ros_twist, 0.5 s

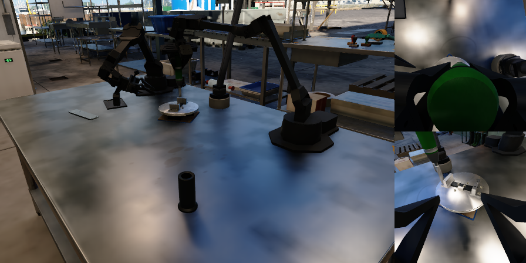R 320 -75 119, -77 44 -46, 50 87 -2, 64. L 183 -68 200, -13 -31 -94, -94 35 1, 30. Camera 915 945 438, -58 -71 -40, -77 64 -3

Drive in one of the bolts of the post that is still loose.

right_twist: {linear: {x: 0.000, y: 0.000, z: 0.000}, angular: {x: 0.00, y: 0.00, z: 0.00}}
right_gripper: {position: 0.064}
left_twist: {linear: {x: 0.000, y: 0.000, z: -0.004}, angular: {x: 0.00, y: 0.00, z: 0.00}}
left_gripper: {position: 0.019}
